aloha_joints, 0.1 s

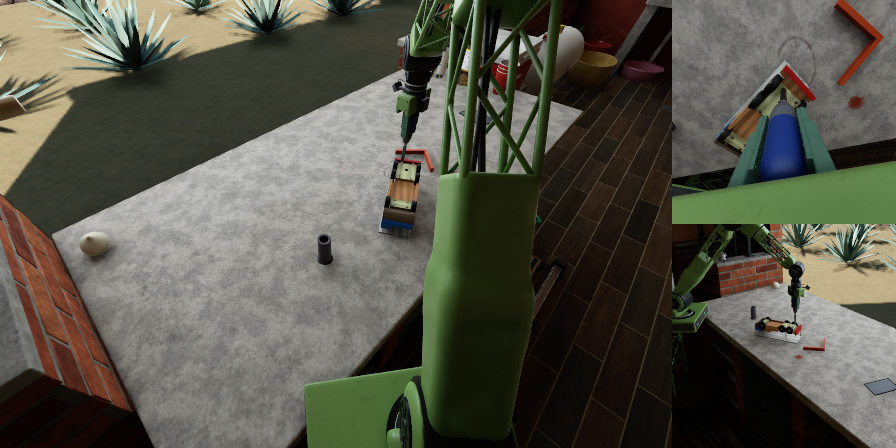R joints 12 36 97 -2 48 -48, 848 -169 211, -3 -2 -100, 61 -79 0, 32. Torso joints 580. Base. Head -8 48. Camera 18 184 740, 66 -9 -74, -14 -99 0
[0.204, 0.628, 1.692, -0.034, 0.843, -0.836, 0.31, 0.580, 0.000, 0.000, 0.000, -0.138, 0.838]

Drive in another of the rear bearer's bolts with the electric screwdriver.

[0.205, 0.631, 1.698, -0.034, 0.834, -0.835, 0.00, 0.580, 0.000, 0.000, 0.000, -0.136, 0.838]
